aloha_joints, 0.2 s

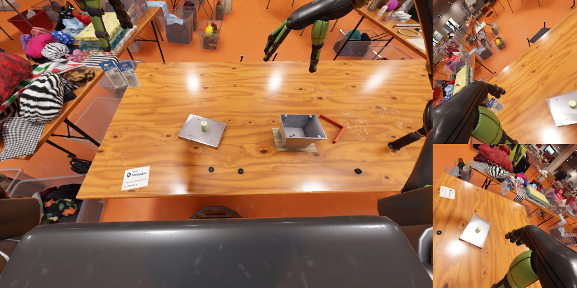R joints 88 51 -51 98 101 -91 -10, 464 -200 401, 0 0 -100, 50 87 0, 96, tips 15 -12 123, 21 106 124, 4 106 125, -13 107 122, -28 104 102. L joints 105 47 -62 100 78 -102 46, 490 219 458, 0 1 -100, -100 5 0, 96, tips 15 12 123, 23 -106 124, 6 -106 125, -10 -40 66, -21 -39 60. Torso joints 413. Base. Head -1 58. Camera 91 -2 607, 52 -1 -85, -2 -100 0
[1.831, 0.821, -1.084, 1.753, 1.367, -1.787, 0.801, 1.00, 0.015, 0.012, 0.123, 0.023, -0.106, 0.124, 0.006, -0.106, 0.125, -0.010, -0.040, 0.066, -0.021, -0.039, 0.060, 1.538, 0.887, -0.884, 1.706, 1.771, -1.593, -0.167, 1.00, 0.015, -0.012, 0.123, 0.021, 0.106, 0.124, 0.004, 0.106, 0.125, -0.013, 0.107, 0.122, -0.028, 0.104, 0.102, 0.413, 0.000, 0.000, 0.000, -0.024, 1.019]

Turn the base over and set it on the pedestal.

[1.732, 0.823, -1.102, 1.812, 1.317, -1.694, 0.815, 1.00, 0.015, 0.012, 0.123, 0.023, -0.106, 0.124, 0.005, -0.106, 0.125, -0.010, -0.040, 0.066, -0.021, -0.039, 0.059, 1.539, 0.886, -0.884, 1.704, 1.771, -1.593, -0.167, 1.00, 0.015, -0.012, 0.123, 0.021, 0.106, 0.124, 0.004, 0.106, 0.125, -0.013, 0.107, 0.122, -0.028, 0.104, 0.102, 0.413, 0.000, 0.000, 0.000, -0.024, 1.019]
